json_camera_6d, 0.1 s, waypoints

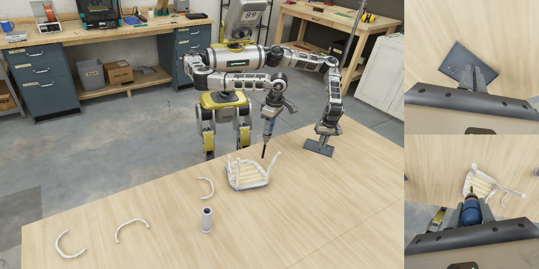R 274 -21 1084, -3 81 59, -60 46 -66, 35. L 630 51 1382, -2 82 57, -99 -8 7, 9. Base. Camera 907, 2 -80 -60
{"right": {"position": [0.274, -0.021, 1.084], "rotation": [0.802, 0.370, -0.468, -0.596, 0.461, -0.657], "gripper": 0.035}, "left": {"position": [0.630, 0.051, 1.382], "rotation": [-0.102, 0.569, -0.816, -0.995, -0.077, 0.070], "gripper": 0.009}, "base": [0.000, 0.000, 0.000]}

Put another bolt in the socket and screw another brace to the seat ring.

{"right": {"position": [0.274, -0.022, 1.084], "rotation": [0.812, 0.363, -0.457, -0.583, 0.467, -0.665], "gripper": 0.025}, "left": {"position": [0.630, 0.057, 1.385], "rotation": [-0.096, 0.568, -0.818, -0.995, -0.072, 0.066], "gripper": 0.010}, "base": [0.000, 0.000, 0.000]}
